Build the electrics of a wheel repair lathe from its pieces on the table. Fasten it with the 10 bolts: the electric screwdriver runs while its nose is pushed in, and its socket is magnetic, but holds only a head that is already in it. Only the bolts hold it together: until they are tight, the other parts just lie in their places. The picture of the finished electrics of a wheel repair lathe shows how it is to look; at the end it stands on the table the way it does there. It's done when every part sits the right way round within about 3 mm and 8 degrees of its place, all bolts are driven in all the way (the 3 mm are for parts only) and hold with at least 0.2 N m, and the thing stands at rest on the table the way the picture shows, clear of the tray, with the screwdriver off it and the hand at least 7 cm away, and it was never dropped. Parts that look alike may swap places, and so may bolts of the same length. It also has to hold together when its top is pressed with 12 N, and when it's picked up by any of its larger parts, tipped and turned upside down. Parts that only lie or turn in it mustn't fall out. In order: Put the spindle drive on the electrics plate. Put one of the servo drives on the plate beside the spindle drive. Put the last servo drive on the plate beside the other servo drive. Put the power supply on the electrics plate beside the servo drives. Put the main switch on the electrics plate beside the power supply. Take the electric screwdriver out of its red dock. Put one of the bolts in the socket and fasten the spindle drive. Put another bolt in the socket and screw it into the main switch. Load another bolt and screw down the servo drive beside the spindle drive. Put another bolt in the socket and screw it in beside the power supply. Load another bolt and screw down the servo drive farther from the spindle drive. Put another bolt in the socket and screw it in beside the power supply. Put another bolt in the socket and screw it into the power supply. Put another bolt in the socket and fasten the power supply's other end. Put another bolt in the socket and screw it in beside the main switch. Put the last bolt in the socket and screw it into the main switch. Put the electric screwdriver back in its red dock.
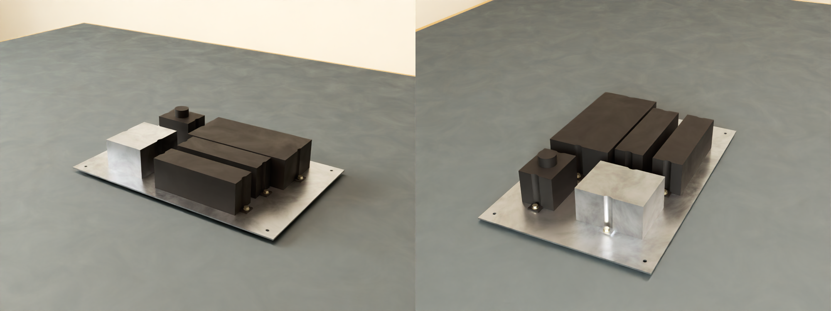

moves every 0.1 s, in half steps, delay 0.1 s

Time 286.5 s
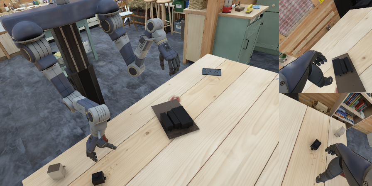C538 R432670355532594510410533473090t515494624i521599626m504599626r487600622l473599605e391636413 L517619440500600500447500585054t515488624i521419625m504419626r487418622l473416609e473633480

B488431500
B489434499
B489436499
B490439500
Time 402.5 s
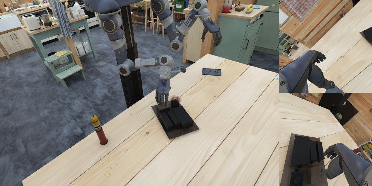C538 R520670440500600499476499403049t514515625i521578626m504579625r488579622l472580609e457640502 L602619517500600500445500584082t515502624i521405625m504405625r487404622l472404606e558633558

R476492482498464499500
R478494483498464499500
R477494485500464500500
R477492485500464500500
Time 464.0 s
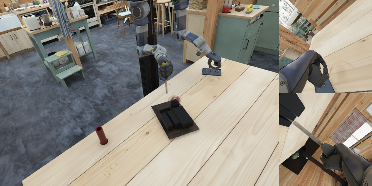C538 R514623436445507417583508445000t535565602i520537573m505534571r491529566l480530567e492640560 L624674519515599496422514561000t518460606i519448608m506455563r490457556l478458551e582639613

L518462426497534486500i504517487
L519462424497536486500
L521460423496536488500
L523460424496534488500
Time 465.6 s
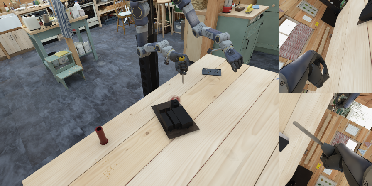C538 R550627448493529405600501493000t535565602i520537573m505534571r491529566l480530567e494640558 L633653474538584462522532592000t518460606i519448608m506455563r490457556l478458551e608624594

R577506529517466489500m501509487 L476512522495530478500
R577506529515464488500 L475516527495530478500
R577506529514464490500 L474518533494530480500
R578506527515466491500 L472522539494530480500
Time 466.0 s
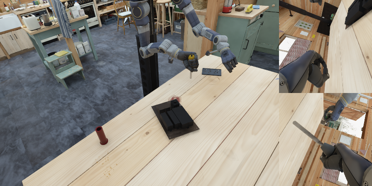C538 R568629454520538410598493519000t535565602i520537573m506534571r491529566l480530567e501640554 L628656478541576450547529583000t518460606i519448608m506455563r490457556l478458551e610627602

R579508525515466491500m500509487 L470524542495530478500
R577508524514466490500 L469526544495530478500e504510545
R579506525514466490500t499504498l499508478e555486471 L468526546495530478500i504517486
R579506525515466491500 L467528547495530478500
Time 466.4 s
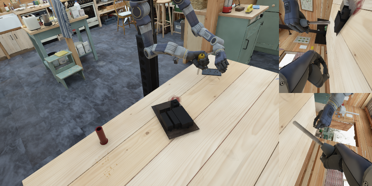C538 R586632459545544422589484542000t535565602i520537573m506534571r491529566l480530567e511638549 L622661486540567438569523569000t518460606i519448608m506455563r490457556l478458551e610630613

R578506527515464491500 L465526549495530478500
R573506527515466491500m499509487 L465524549495530478500
R573504527515466491500 L465526546495530478500
R570508529515466491500 L466528545495530478500
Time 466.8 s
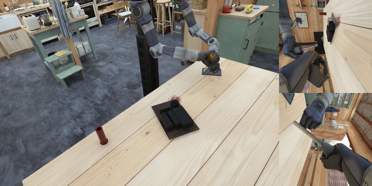C538 R605634465566548442574472561000t536565602i520537573m505534571r491529566l480530567e522634541 L614667496536558427585512551000t518460606i519448608m506455563r490457556l478458551e603634621

R559514527513470492500 L468528546494530477500
R542524530509478494500 L470524542495528478500
R526532534506488499500l498508478 L474520536498524482500e486506517
R511534534 L480516530497518486500
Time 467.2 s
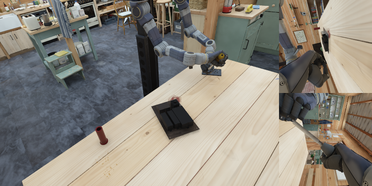C538 R617638472579547460559463572000t536565602i520537573m505534571r491529566l480530567e526631537 L607672505528550418595499532000t518460606i519448608m506455563r490457556l478458551e597637627

R502532530 L486512525499514490500t502485491
R496524524 L491508518500510493500
R496518517t498505498 L495506511501506496500
R497510512 L496504507499504497500
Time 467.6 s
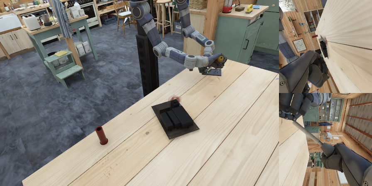C538 R618645477579548461559463572000t536565602i520537573m505534571r491529566l479530567e524633541 L604675509523547415597493522000t518460606i519448608m506455563r490457556l478458551e594637629

R496508509 L497502505
R497504508t498505497l499508478
L498498503501500498500
R498498503m500509487
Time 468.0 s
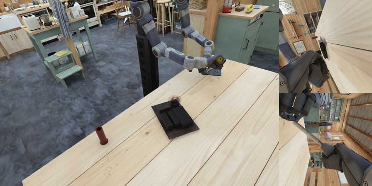C538 R618647479579548461558463572000t535565603i520537573m505534571r491529566l479530567e523634542 L604675510522546414597492521000t518460606i519448608m506455563r490457556l478458551e594638629

Rt498505496
hold
hold
Lt501485491
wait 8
Li504517485
hold
hold
Rt499504498
hold
Rr499513491
hold
hold
hold
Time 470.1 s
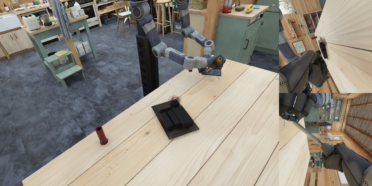C538 R618647479579548461558463572000t535565602i520537573m506534571r491529566l479530567e523634542 L604675510523547414597491521000t518460606i519448608m506455563r490457556l478458551e594638629

hold
hold
Rr498514491
hold
Rt498504497
hold
hold
hold
Rr497514492
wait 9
Rt498504498
hold
Rr498514491
R497498501 Lt501485492
R496506502
R495518504
R497518505
R496510507
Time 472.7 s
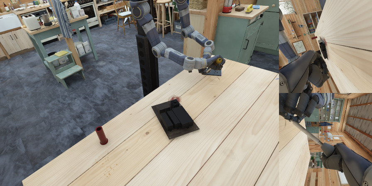C538 R618650479579548461558463572000t535565602i520537573m506534571r491529566l479530567e522634542 L604675510523547414597491521000t518460606i519448608m506455563r490457556l478458551e594638629

R497504508
R500500507
R503500507499500502500 Li504517484
R503500507r499514491
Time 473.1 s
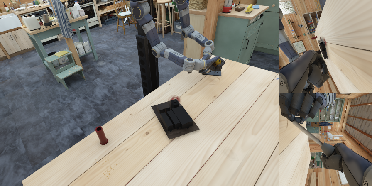C538 R618651480579548461559463572000t535565602i520537573m506534571r491529566l479530567e522634543 L604675510523547414597491521000t518460606i519448608m506455563r490457556l478458551e594638629

R501502506
R501502506
hold
R499500504
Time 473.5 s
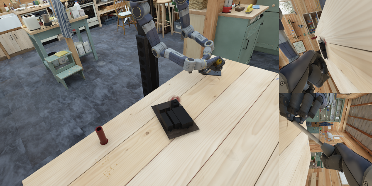C538 R619651481578548461559463572000t535565602i520537573m506534571r492529566l479530567e522634543 L604676510523547414597491521000t518460606i519448608m506455563r490457556l478458551e593638629

hold
R496498502t499504498r498513491
R493496503
R492494505
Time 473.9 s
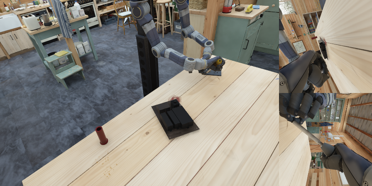C538 R618651481578549461559463572000t536565602i520537573m506534571r492529566l480530567e522634543 L604675510523546414597491521000t518460606i519448608m506455563r490457556l478458551e593638629

hold
R497496505500500500500
R497496505r498514492
hold
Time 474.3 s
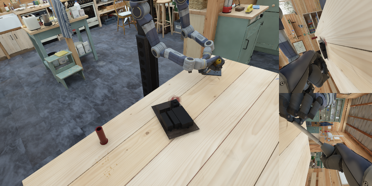C538 R618650481578548460559463572000t536565602i520537573m506534571r491529566l479530567e521635543 L604675510523546414597491521000t518460606i519448608m506455563r490457556l478458551e593638629

Lt501486492
hold
Rt498505497
Rr497513491
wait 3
Ri501505479
hold
hold
Rt498505496r498514492 L500498500503500499500
R498500503i500505479 L502496501513500502500i504518484
R499500504 L502494501525500502500
L500494500529500503500
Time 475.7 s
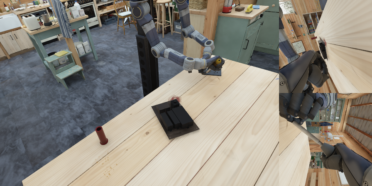C538 R618650481578548460559463572000t535566601i520537573m505534571r491529566l479530567e521635543 L604675510522552418598491520000t518460606i519448608m506455563r490457556l478458551e598636628

R498500503 L500494500529500503500
Rr499514491 L500494500529500503500e563470469
R497500501501502503500 L500494500527496499500
R494502498499510509500t498504498 L500496500517490492500
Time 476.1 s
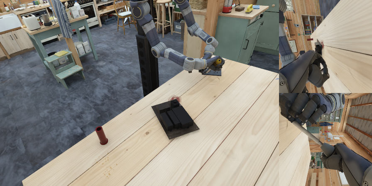C538 R618651481578548461559463572000t535566601i520537573m505534571r491529566l479530567e521634543 L604675511521569431598488518000t518460606i519448608m506455563r490457556l478458551e609631623

R491502499498516513500 L500498500506484487500
R488502500497518515500 L497496501502482487500
R488502500499520516500 L497496501503480485500
R489502498498520518500 L500496500501478484500
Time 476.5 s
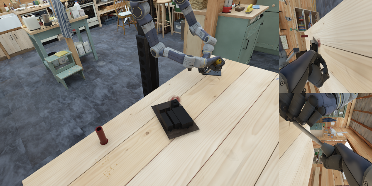C538 R617652480568555451570470565000t535565602i520537573m506534571r492529566l479530567e518636547 L604675511535571439594479528000t518460606i519448608m506455563r490457556l478458551e607632623

R489502498496518517500 L498498499501480484500
R489502498496520517500r497514491e499502516 L498498499502480482500
R488502500498520518500 L498498499502480482500
R487500501499520516500 L497498501501480484500
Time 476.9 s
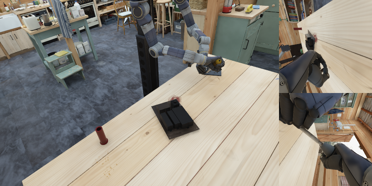C538 R615653479553561441582480553000t535565602i520537573m506534571r491529566l479530567e518637550 L605675511552566446585467542000t518460606i519448608m506455563r490457556l478458551e601635623

R486500500497518515500 L497498501501480484500
R487500501496518517500t499504498 L498498499501480484500
R490500501497516515500 L498498499502484487500
L500496500500492493500
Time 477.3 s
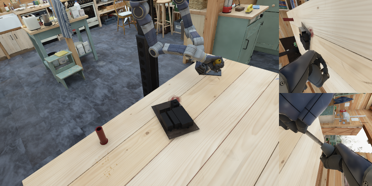C538 R612654478537566434591491541000t536565602i520537573m506534571r491529566l479530567e518637552 L605675511566560456574458553000t518460606i519448608m506455563r490457556l478458551e596637621

hold
R496498502499500502500
Rr498514491
hold
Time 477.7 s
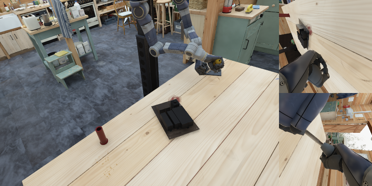C538 R611654477534566433592492539000t536565602i520537573m506534571r491529566l479530567e518637552 L605675511569559457572457555000t518460606i519448608m506455563r490457556l478458551e596637621

Li504518483
hold
Lt500486493
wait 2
Rr499514491 L502500501t500491496i503513490
Rt498505497 Lt500498499i501503498
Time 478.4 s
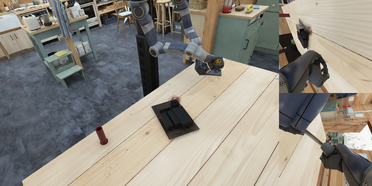C538 R611653477534566433592493539000t536565602i520537573m506534571r491529566l479530567e518637552 L605675511569559457572456555000t518460606i519448608m506455563r490457556l478458551e596637621

Lt500501500i500499500
Lt500503500i500497500
Lt499504500i499496500
R498498503 Lt499506500i499493500m500500501r500501501l500500501
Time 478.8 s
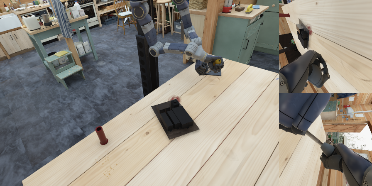C538 R611654477533566433592493539000t536565602i520537573m506534571r492530566l479530566e518637552 L605675511569559457572456555000t518463606i519445608m506455563r490457556l478458551e596637621

Li499493500m500501505r500502503l501502503
Lt500502500i499494500m500502507r500503504l501503504
R498494499r498513491 Li499497500m500501507r500501506l500501504
R498488496 Li500501500m500500506l500500502
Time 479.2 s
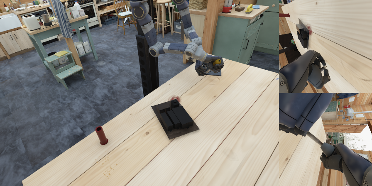C538 R611654478534566433592493539000t536565602i520537573m506534571r492530566l479529566e517637552 L605675511568559457572456555004t518467606i518438608m506457569r490460560l478460554e596637621

R498484492 Lr500500504l500500502
R498480489m499509487
R498482489 Lm500500501r500500502l500500502
R500486493r498514491 Lr500500502
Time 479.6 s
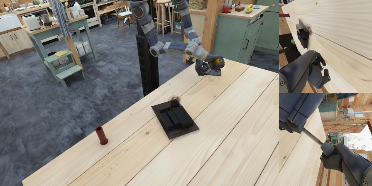C538 R611651475534566433592493539000t536565602i520537573m505534571r491529566l479529566e520636551 L605675511568559457572456554004t518466606i518439608m506457573r490460565l478460557e596637621

Ll500500502
Ll501501502
R498498503
hold
L497498501
hold
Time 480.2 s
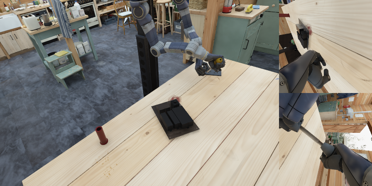C538 R611650475534566433592493539000t536565602i520537573m505534571r491529566l479529566e520636550 L605675511568559457572456554003t518466606i518439608m506457574r490460566l479461560e596637621

Rr497513491
hold
hold
hold
Rt498505496
Rm500509487
hold
Rr498514491
hold
Rt498504498
hold
Rr499514491
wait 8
Rr498514491
hold
Rt498504498
hold
hold
hold
Rr497514491
hold
hold
hold
hold
hold
Rt499504498
hold
Rr498514491
hold
Rt498505497
hold
Rl499509478
hold
Rr499514491
hold
hold
hold
hold
hold
R497488493 L500498512502500501500
R496468473r498514491 L499494531506500506500
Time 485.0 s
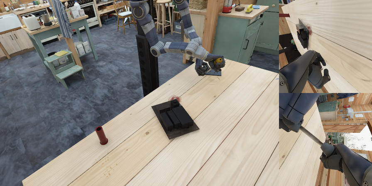C538 R611650475534566433592493539000t536565602i520537573m505534571r492530566l479529566e520636550 L605675511568559457572456554003t518466606i518439608m506457574r490460566l479461560e596637621

R485458457499504502500 L503494543510502514500
R465468448493510503500 L515502543517506521500
R445484445488516504500 L525510545523508527500
R433496442486518507500e489504502 L532512550524506530500
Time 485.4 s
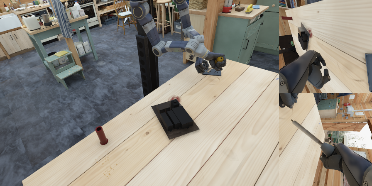C538 R608644466531564430593495536000t536565602i520537573m505534571r491529566l479529566e523634547 L606675519561568460577460549003t518466606i518439608m506457574r490460566l479461560e595637625

R428500441484518506500 L534512553524506530500
R428500441484518506500r497514491 L536516555525508531500
R426498442484520506500 L539516554524508533500
R426498442484520506500 L538518551522506531500
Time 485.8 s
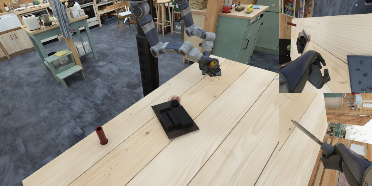C538 R590644451516555418598504522000t536565602i520537573m505534571r491529566l479529566e519636547 L614680532539588473589472537003t518466606i518439608m506457574r490460566l479461560e605633626

R426500442485518509500 L538518551524506530500
R425498444486518507500t498506496e495502497 L537518553524506530500
R423500442484520506500 L534516551522506529500
R424500441484520506500 L528514542518506524500
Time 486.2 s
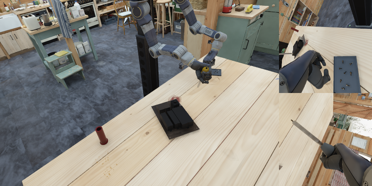C538 R574644437501545411599511507000t536565602i520537573m505534571r491529566l479529566e516637546 L622684543517598487595488529003t518466606i518439608m506457574r490460566l479461560e613629624

R427500440484518506500 L521510530515506517500
R428500439484518506500r498514491 L516506523511504512500
R428498439484518506500t498505497e509494482 L510502518508502510500
R430498440486518507500 L506500513506500506500
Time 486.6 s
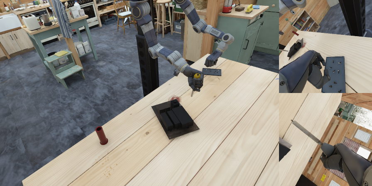C538 R557644423486533407598516491000t536566602i520537573m505534571r491529566l479529566e516636543 L626686550504600497597497525003t518466606i518439608m506457574r490460566l479461560e617626621

R436500448487518506500 L503500509503500502500
R443498456488516504500 L501502506503500502500
R453498467491512503500
R464498474493508503500
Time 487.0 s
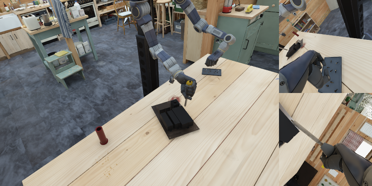C538 R543644412473522406596518477000t536565602i520537572m505534571r491529566l479529566e516635539 L627687551501600500597499525003t518466606i518439608m506457574r490460566l479461560e618625620

R474498481496506502500
R483498489497504501500r499514491
R489498495497502501500
R492498497
